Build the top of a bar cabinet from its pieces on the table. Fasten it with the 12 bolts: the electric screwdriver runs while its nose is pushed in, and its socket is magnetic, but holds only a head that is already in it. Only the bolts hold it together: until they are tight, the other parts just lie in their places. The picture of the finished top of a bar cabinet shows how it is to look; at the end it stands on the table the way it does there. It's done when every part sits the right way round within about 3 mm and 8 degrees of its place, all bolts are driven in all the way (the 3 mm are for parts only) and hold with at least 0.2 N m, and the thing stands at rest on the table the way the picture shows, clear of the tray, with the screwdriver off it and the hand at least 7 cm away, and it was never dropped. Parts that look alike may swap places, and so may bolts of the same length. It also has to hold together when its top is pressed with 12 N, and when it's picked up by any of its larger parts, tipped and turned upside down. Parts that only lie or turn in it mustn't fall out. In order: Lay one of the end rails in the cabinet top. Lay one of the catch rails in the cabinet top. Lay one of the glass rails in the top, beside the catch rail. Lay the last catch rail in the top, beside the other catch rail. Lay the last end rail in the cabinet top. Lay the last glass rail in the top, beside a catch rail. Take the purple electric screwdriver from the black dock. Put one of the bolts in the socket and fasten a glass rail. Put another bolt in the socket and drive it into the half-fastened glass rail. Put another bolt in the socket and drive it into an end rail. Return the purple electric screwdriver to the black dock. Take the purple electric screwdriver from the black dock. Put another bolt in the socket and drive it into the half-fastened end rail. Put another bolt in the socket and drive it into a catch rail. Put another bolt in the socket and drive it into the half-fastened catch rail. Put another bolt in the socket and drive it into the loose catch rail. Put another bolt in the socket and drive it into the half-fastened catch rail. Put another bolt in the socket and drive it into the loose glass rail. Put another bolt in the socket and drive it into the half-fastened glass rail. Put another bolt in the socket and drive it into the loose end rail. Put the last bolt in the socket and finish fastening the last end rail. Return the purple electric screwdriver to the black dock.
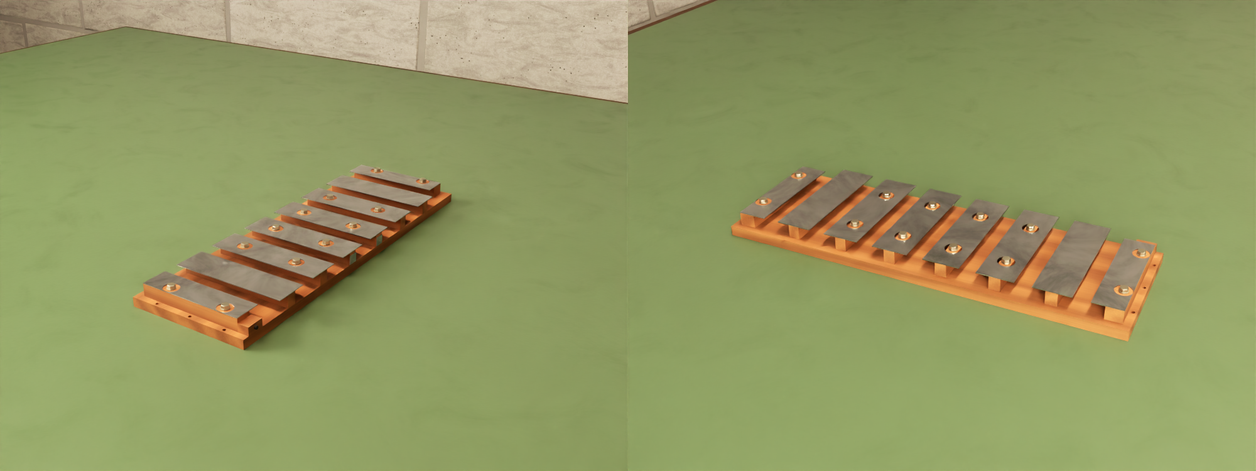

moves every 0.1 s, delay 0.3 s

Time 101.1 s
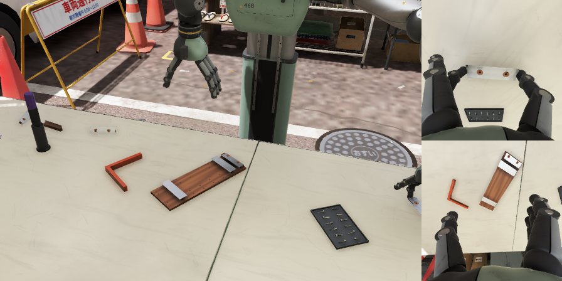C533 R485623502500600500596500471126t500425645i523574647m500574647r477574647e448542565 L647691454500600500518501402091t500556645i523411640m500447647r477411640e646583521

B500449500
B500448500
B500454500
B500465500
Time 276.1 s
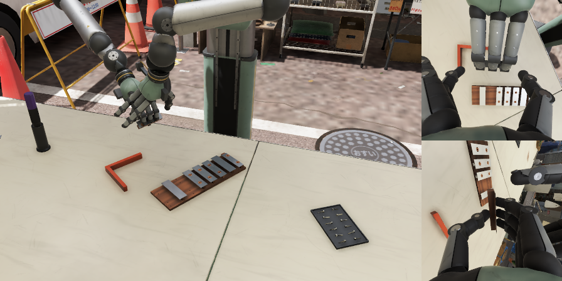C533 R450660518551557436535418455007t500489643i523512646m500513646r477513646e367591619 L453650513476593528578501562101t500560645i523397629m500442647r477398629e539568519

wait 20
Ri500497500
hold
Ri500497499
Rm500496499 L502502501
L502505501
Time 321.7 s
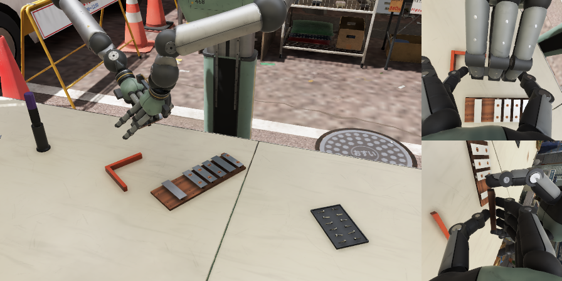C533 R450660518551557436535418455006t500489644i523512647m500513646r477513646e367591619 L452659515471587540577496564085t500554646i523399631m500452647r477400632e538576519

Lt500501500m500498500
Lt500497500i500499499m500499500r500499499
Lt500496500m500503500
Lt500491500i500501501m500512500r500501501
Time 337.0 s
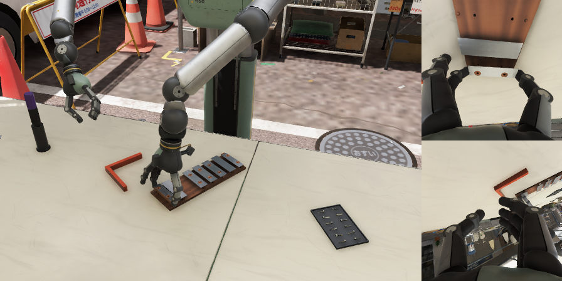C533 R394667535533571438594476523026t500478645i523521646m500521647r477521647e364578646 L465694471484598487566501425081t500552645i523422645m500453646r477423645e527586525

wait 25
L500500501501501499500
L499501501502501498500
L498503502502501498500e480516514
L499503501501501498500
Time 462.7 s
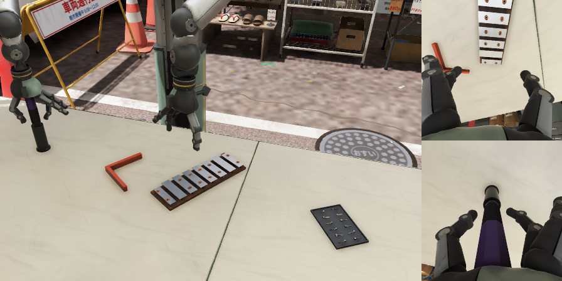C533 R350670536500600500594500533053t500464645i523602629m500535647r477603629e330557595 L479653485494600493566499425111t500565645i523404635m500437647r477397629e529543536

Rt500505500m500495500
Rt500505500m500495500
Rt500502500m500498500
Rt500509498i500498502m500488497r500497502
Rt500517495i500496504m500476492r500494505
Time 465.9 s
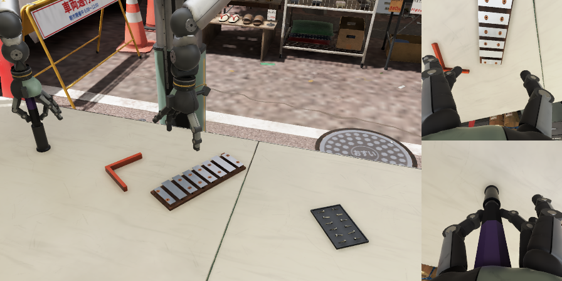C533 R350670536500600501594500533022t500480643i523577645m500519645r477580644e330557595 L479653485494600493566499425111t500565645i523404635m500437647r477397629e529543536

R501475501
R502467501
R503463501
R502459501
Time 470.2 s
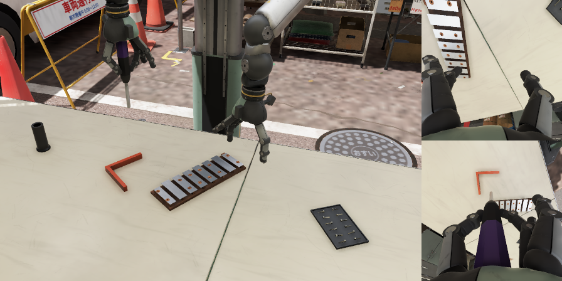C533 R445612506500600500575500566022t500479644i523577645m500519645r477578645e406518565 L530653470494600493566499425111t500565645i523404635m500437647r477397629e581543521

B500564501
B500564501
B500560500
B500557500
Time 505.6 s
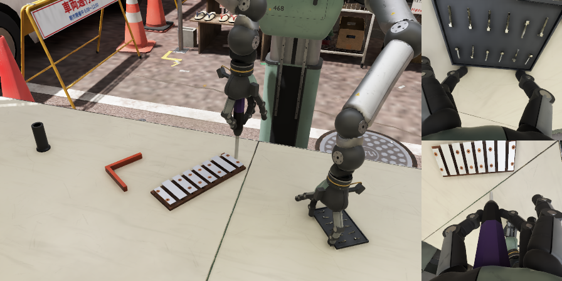C533 R519641484500600500575500566022t500479644i523577645m500519645r477578645e479546543 L576698443487599497528500404091t500555645i523398629m500447646r477397629e624586498

L507502503
L508502504t500499500
hold
L507501504
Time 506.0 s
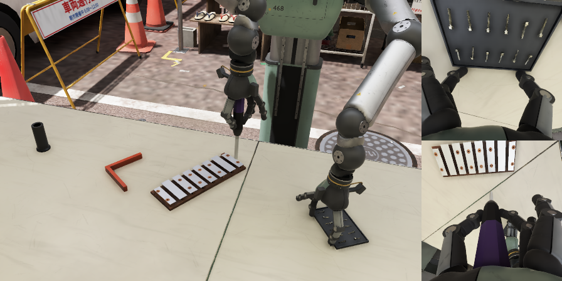C533 R518641484500600500575500566022t500479644i523577645m500519645r477578645e478546543 L576698443487599496527500404091t500555645i523398629m500447646r477397629e625586498

hold
L507502503
hold
Lm500499501
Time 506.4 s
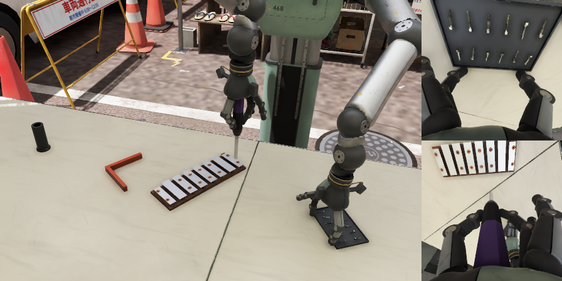C533 R518641484500600500575500566022t500479644i523577645m500519645r477578645e478546543 L576698443487599496527500404091t500556645i523398629m500447646r477397629e626585497

Lt500498501
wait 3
Lt500496500m500503500r500501501
Lt500493500i500504504m500510500r500505504
Lt500489500i500506505m500516500r500506505
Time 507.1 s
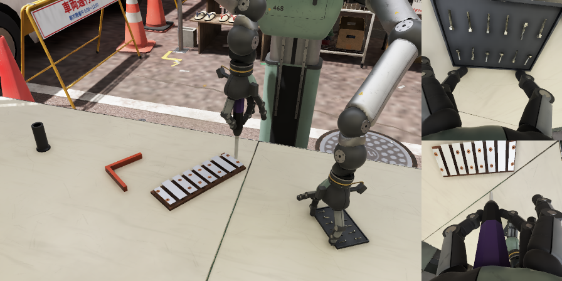C533 R518641484500600500575500566022t500479644i523577645m500519645r477578645e478546543 L576698443487599496527500404091t500555645i523398629m500447647r477397629e626585498

Lt500491500i500506505m500513500r500506505
Lt500495500i500506505m500506500r500506505
Lt500498500i500506505m500499500r500506505
Lt500499500i500506504m500498500r500507505
Lt500500501i500501501m500497500r500503502
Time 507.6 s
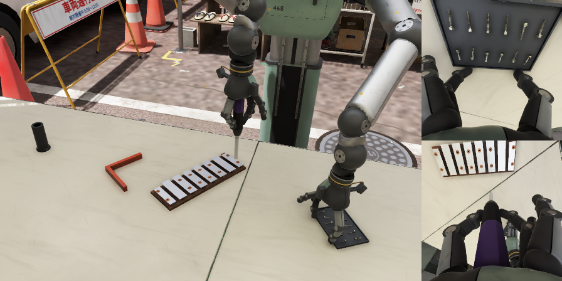C533 R518641484500600500575500566022t500479644i523577645m500519645r477578645e478546543 L576698443487599496527500404077t500551645i523404635m500456647r477404635e626585498

Lt500501500i500498498m500496500r500499499
Lt500502500m500495500r500498498
Li500496497r500497498
Lt500502500i500493495m500494500r500496497
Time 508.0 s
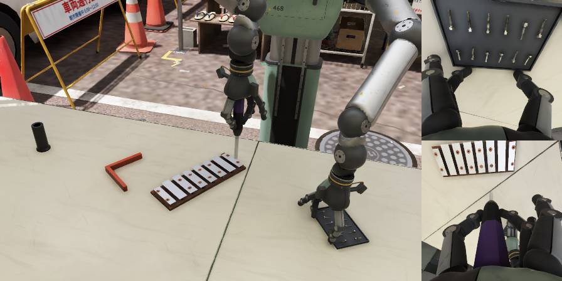C533 R518641484500600500575500566022t500479644i523577645m500519645r477578645e478546543 L576698443487599496527500404078t500551645i523407637m500455647r477410639e626585498

Li500492494r500495497
Lr500496497
Li500496497r500497497
Lt500502500m500495500r500498498
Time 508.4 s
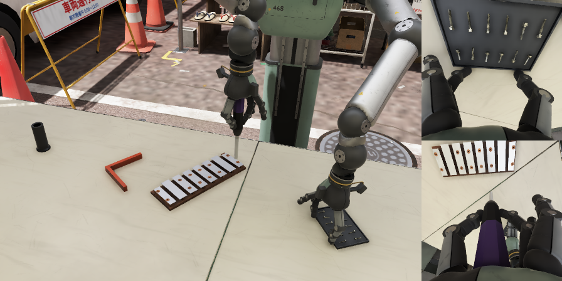C533 R518641484500600500575500566022t500479644i523577645m500519645r477578645e478546543 L576698443487599496527500404080t500551645i523403634m500454647r477405635e626585498

Lr500498498
Lr500498498
Li500498498
hold
Lr500499499
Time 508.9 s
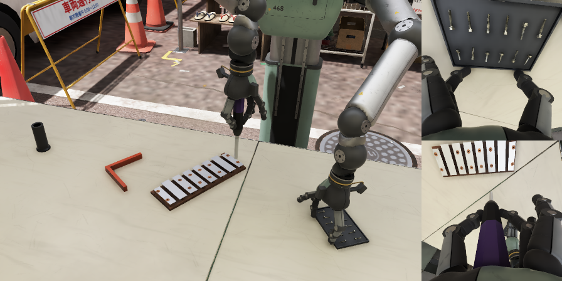C533 R518641484500600500575500566022t500479644i523577645m500519645r477578645e478546543 L576698443487599496527500404081t500551645i523401632m500453647r477401632e626585498

hold
hold
Lt500503500
hold
hold
hold
Lt500502500
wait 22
L505503503
L504502502
L503500501501499499500
L501497501
L501490501
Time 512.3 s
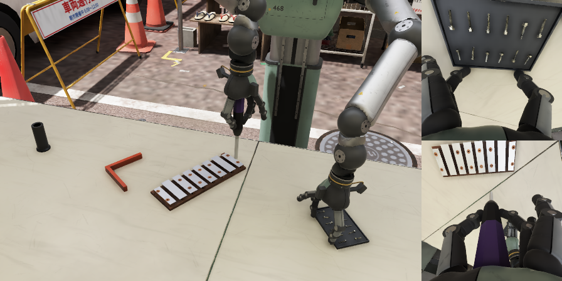C533 R519641484500600500575500566022t500479644i523577645m500519645r477578645e478546543 L576698443487599496527500404083t500552645i523402633m500452647r477400631e626586498

L501482501
L503476501t500501500i500496496r500498499
L504475504t500502500m500498500
L504479503r500498499
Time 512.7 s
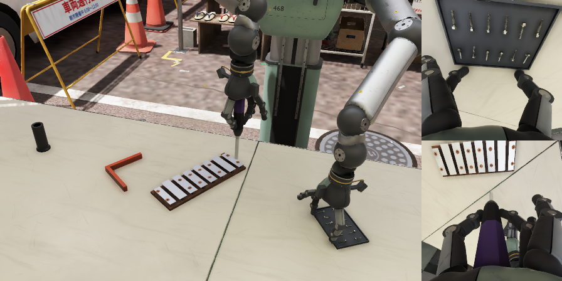C533 R519641484500600500575500566022t500479644i523577645m500519645r477578645e479546542 L577695443488599497528500404086t500553645i523402633m500449647r477400631e626585497

L503485502t500501500
L502492502
Li500496496
hold
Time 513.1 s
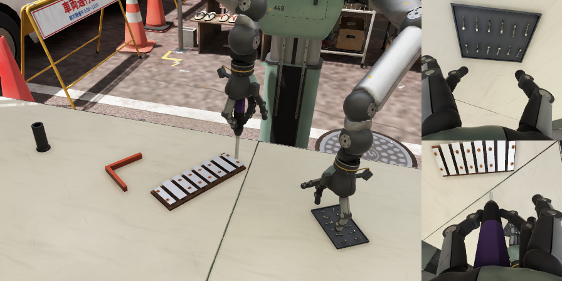C533 R519641484500600500575500566022t500479644i523577645m500519645r477578645e479546542 L578686444488599496528500404089t500554645i523402633m500448647r477397629e631578497

hold
Li500493494
hold
Li500496496
Li500499499
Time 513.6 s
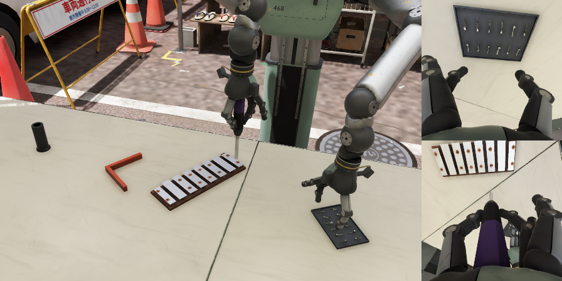C533 R519641484500600500575500566022t500479644i523577645m500519645r477578645e478546543 L579685444488599497528500404089t500554645i523401633m500447647r477398629e632577497

hold
Lt500502500i500497497m500498500
Lt500508501i500497498m500493500
Lt500515501m500488501
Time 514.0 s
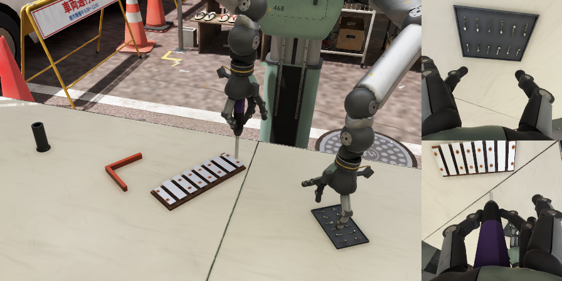C533 R519641484500600500575500566022t500479644i523577645m500519645r477578645e478546543 L578685444488599497528500404089t500554645i523399631m500447647r477398629e632577497

Lt500518500i500499499m500487501
Lm500486499
Lt500506500
Lt500503500
Lt500503499
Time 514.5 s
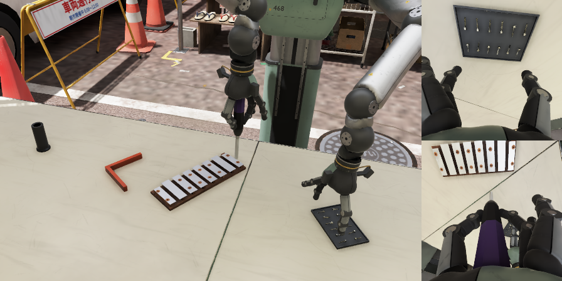C533 R519641484500600500575500566022t500479644i523577645m500519645r477578645e478546543 L578685444488599497528500404123t500572646i523397629m500431648r477398629e632577497

Lt500502499m500499500
hold
hold
hold
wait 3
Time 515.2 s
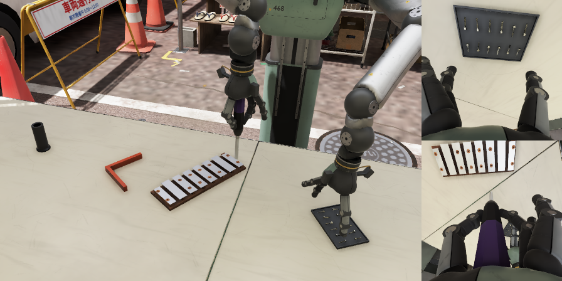C533 R519641484500600500575500566022t500479644i523577645m500519645r477578645e478546543 L578685444488599497528500404126t500575645i523397629m500426647r477398629e632577497

hold
L501498502t500498500m500502500
L502496502500500499500t500494500m500506500
L505495502501500497500t500491500m500509500
L509496503501500495500t500490500m500510500
L512498504501501494500t500490499m500510499
L513501504502501493500t500492499m500510499
L511504503502500494500t500493500m500510500
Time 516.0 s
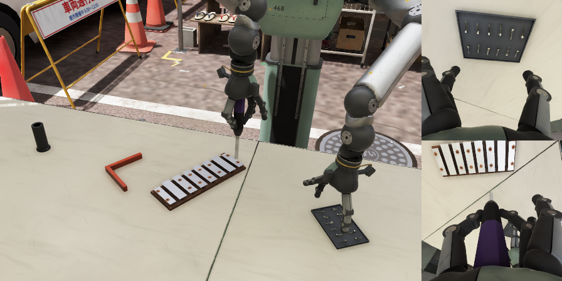C533 R519641484500600500575500566022t500479644i523577645m500519645r477578645e478546543 L581684444492600498528500404113t500567645i523397629m500436647r477398629e631576496

L506504503501500496500t500494500m500510500
L503503503t500493500m500511500
Lt500492500m500512495
L501500501t500492500m500512490
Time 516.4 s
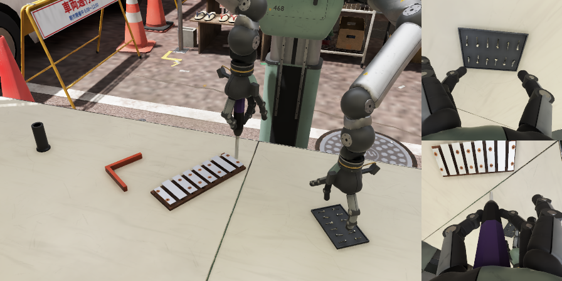C533 R519641484500600500575500566022t500479644i523577645m500519645r477578645e479546543 L585685445500600500527501404092t500558645i523397629m500448647r477398629e627576497

Lt500492500m500511487
Lt500491497m500510489
Lt500491493m500509493
Lt500491490m500510497
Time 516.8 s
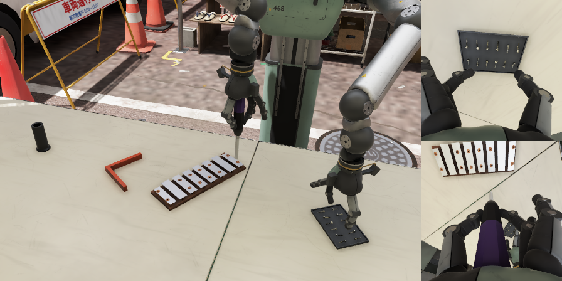C533 R519641484500600500575500566022t500479644i523577645m500519645r477578645e478546543 L586686445500600500527500404068t500550645i523397629m500465637r477398629e627577497

Lt500491488m500510499
Lt500491489m500510500
Lt500491493m500511500
Lt500492497m500507500
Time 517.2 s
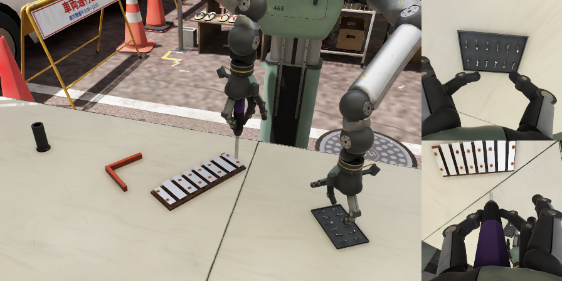C533 R519641484500600500575500566022t500479644i523577645m500519645r477578645e478546543 L585686445500600500527500404044t500538636i523397629m500476631r477398629e627577497

Lt500493500m500505500
Lt500494501m500504500
Lt500492501
Lt500491500
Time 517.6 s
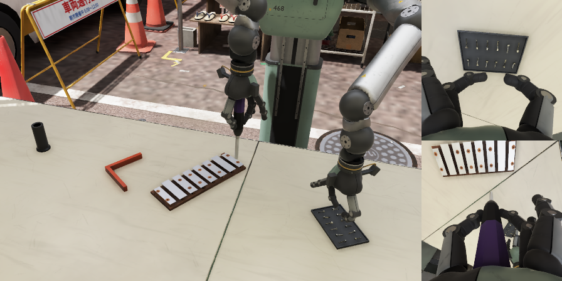C533 R519641484500600500575500566022t500479644i523577645m500519645r477578645e478546543 L585686445500600500527500404024t500528628i523397629m500486631r477398629e627577497

Lt500489500
Lt500499499m500503499
Lt500498498i500503503m500506497r500502501
Lt500497497i500506505m500509495r500505504
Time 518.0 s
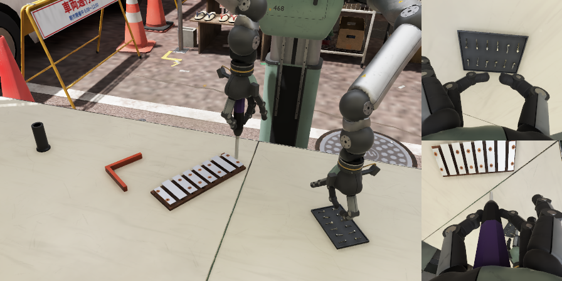C533 R519641484500600500575500566022t500479644i523577645m500519645r477578645e478546543 L585686445500600500527500404013t500519630i523397629m500489631r477398629e627577497

Lt500495497i500506505m500508495r500508506
Lt500495497i500506505m500505497r500506505
Lt500497501i500495496m500492504r500492493
hold
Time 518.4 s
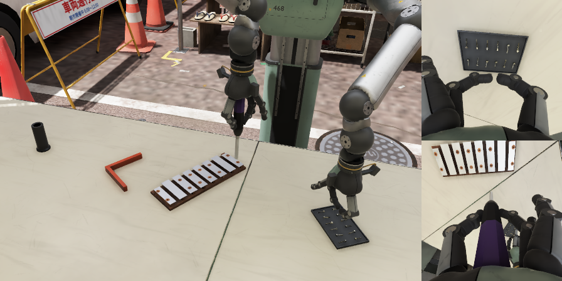C533 R519641484500600500575500566022t500479644i523577645m500519645r477578645e478546543 L585686445500600500527500404001t500516627i523402633m500497626r477406636e627577497

Lt500499502r500491492
Lr500493494
Lr500495495
Lr500496496
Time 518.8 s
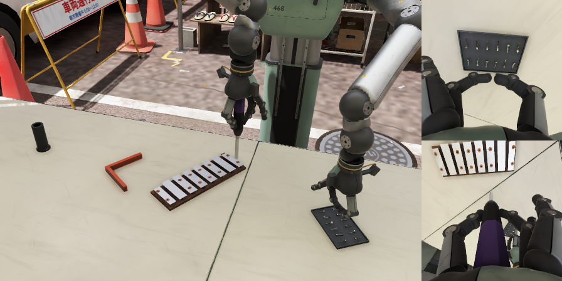C533 R519641484500600500575500566022t500479644i523577645m500519645r477578645e478546543 L585686445500600500527500404005t500513628i523399630m500490630r477403634e627577497

Lr500497497
Lr500498498
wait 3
Lr500498498
hold
Rt500522492 Lr500495496
hold
Lr500494494
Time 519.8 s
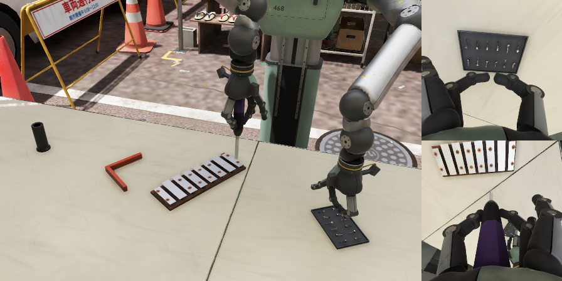C533 R519641484500600500575500566022t500479644i523577645m500519645r477578645e478546543 L585686445500600500527500404006t500513629i523398630m500489630r477403634e627577497

Rt500523490 Lr500497497
Lr500497497
hold
hold
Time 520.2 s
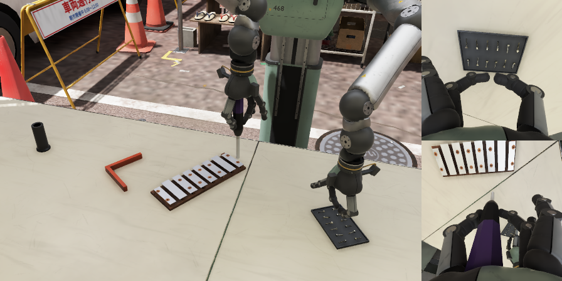C533 R519641484500600500575500566022t500478645i523577645m500518645r477578645e478546543 L585686445500600500527500404006t500513629i523398630m500489630r477400631e627577497

hold
hold
hold
hold
hold
hold
hold
Rm500465479
Rt500524490
hold
hold
hold
hold
hold
hold
hold
hold
hold
hold
hold
hold
hold
hold
hold
hold
hold
hold
Rm500465480
hold
hold
hold
hold
hold
hold
hold
Rt500524489
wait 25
Rm500465481
hold
hold
hold
hold
hold
hold
hold
hold
Rm500466481
hold
hold
hold
hold
hold
hold
hold
Rt500525489
hold
hold
hold
hold
hold
hold
hold
hold
hold
hold
hold
hold
hold
hold
hold
L499500502500503500500
L498503503500508499500
Rm500466482 L496508505499516498500
L494513506499525497500e485511502
L495517507500529497500e484518503
L495519506500528497500
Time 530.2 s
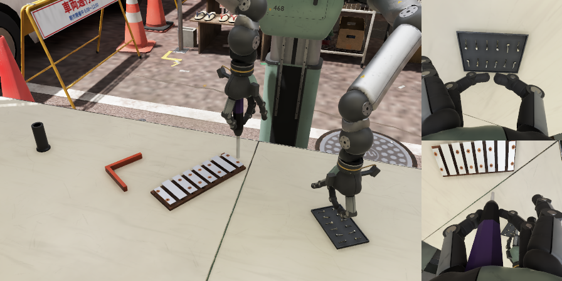C533 R519641484500600500575500566022t500478645i523577645m500518645r477578645e478546543 L585687445501600500519500402006t500513629i523398630m500489630r477400631e625577497

L496518505499521498500e484518505
L498516505500512499500
L500511503500505499500
L500506502
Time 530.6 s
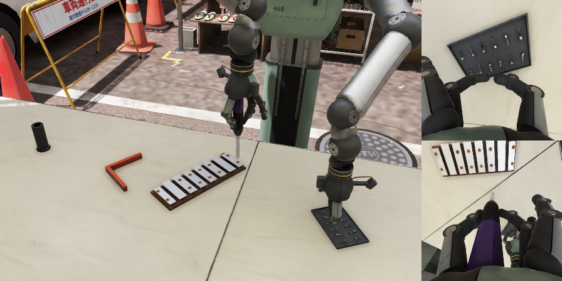C533 R519641484500600500575500566022t500478645i523577645m500518645r477578645e478546542 L582695447505600499478500403006t500513629i523398630m500489630r477400631e619584498

L500502501
hold
hold
hold
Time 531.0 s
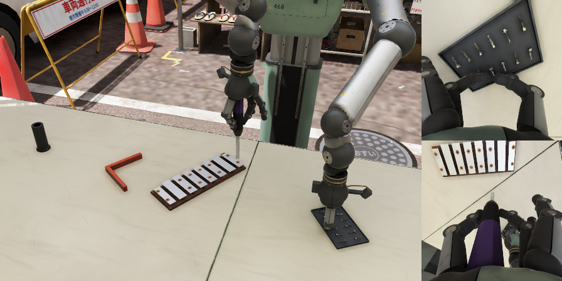C533 R519641484500600500575500566022t500478645i523577645m500518645r477578645e478546542 L582700448506600499470501404006t500513629i523398630m500489630r477400631e617586499

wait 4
L501499502
L501500502
L501502502
L500502502
L500502501
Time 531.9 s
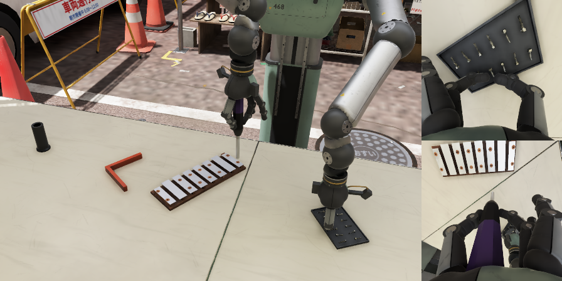C533 R519641484500600500575500566022t500478645i523577645m500518645r477578645e478546542 L582700448506600498471500404006t500513629i523398630m500489630r477400631e617587499

L500502501
L501503501
Rt500525488 L501503502
L500498502
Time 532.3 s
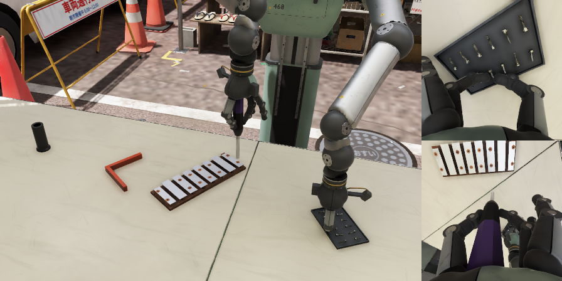C533 R519641484500600500575500566022t500478645i523577645m500518645r477578645e478546542 L582702448506600499471500404006t500513629i523398630m500489630r477400631e616588499

Lt500501501m500500501
Rt500524489
L501499502
Rm500465481
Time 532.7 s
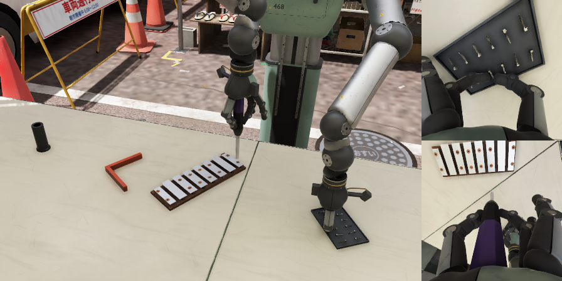C533 R519641484500600500575500566022t500479644i523577645m500519645r477578645e479546542 L582702448506600498471500404006t500512629i523398630m500489630r477400631e616588499

hold
hold
hold
hold
hold
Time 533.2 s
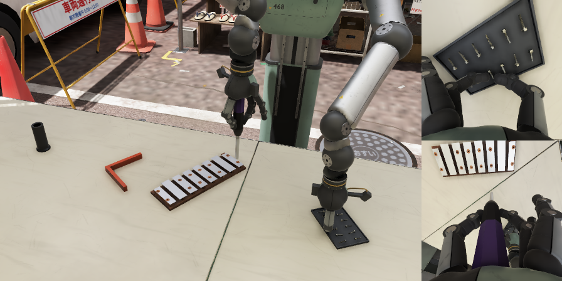C533 R519641484500600500575500566022t500479644i523577645m500519645r477578645e478546542 L582702448506600499471500404006t500513629i523398630m500489631r477400631e616588499

L501500503500501500500
Lm500501500r500498498
L501501503t500496500m500504500
Lm500505500
Lt500496500m500505500
Lt500496500
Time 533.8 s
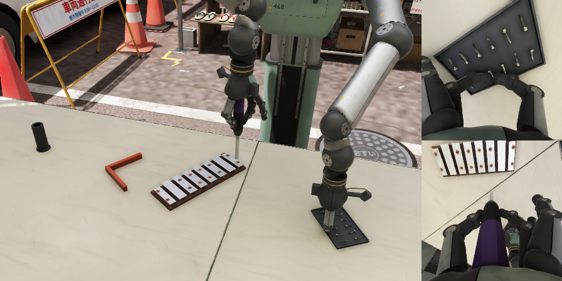C533 R519641484500600500575500566022t500479644i523577645m500519645r477578645e478546542 L582702448506600498470500405004t500512629i523398630m500491630r477400632e616588499

hold
Lt500500499m500502499
L501499503t500499498i500502502m500505497r500500499
L501496503i500504504r500502502
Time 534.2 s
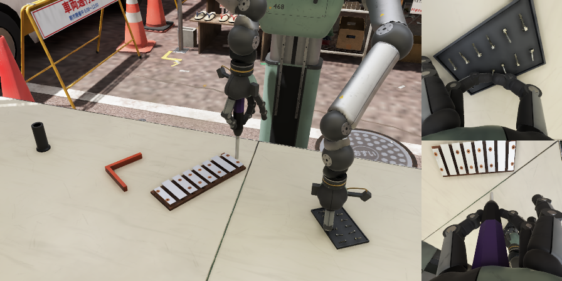C533 R519641484500600500575500566022t500479644i523577645m500519645r477578645e478546542 L582702448506600498470500405000t500509629i523398630m500494630r477400632e616588499

L502491502t500497498i500506505m500505497r500503502
L502487501i500507505m500506497r500504503
L501485501t500496498i500506505r500504503
L500484502i500507505r500507505
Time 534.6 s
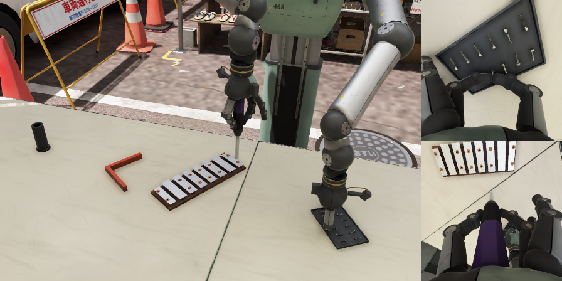C533 R519641484500600500575500566022t500479644i523577645m500519645r477578645e478546542 L582700448506600499470500405000t500509628i523402633m500495630r477404635e617587499

L500489502i500507504m500506496
L500495501i500505504r500505503
Li500506503r500504502
Li500506503r500504502
